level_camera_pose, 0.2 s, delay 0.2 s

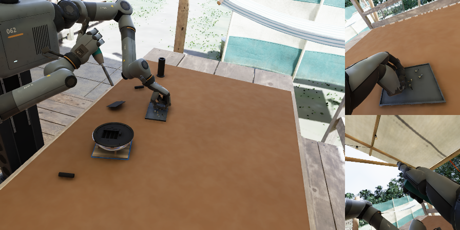R -257 368 1070, 26 1 97, 63 -76 -17, 0, tips 71 94 78, 24 40 87, 6 34 80, -12 30 73. L 18 711 1120, 4 96 -29, -98 -2 -22, 0, tips 17 -39 107, 24 -51 109, 6 -45 65, -13 -42 58. Base. Camera 1478, 6 55 83, 99 -10 0
R436592517526501597563424483000t500500500i500500500m500500500r500500500 L504678530504596471402498478000t500500500i500500500m500500500r500500500 B500500500

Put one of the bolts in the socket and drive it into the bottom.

R436592518526501597563424484000t495502501i500499492m500501492r500500495 Lt501497499i500503498r500501501
